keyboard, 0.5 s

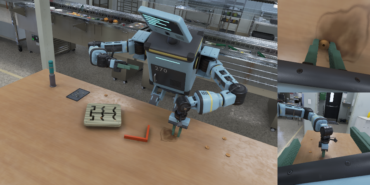R 18 511 1173, 90 -7 -44, -44 -33 -84, 110. L 309 826 995, 1 100 0, -90 0 43, 23. Base. Camera 838, 5 50 87, 99 -11 0

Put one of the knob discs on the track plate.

R> d54 f14 s32 i12 q2 l5 L> x10
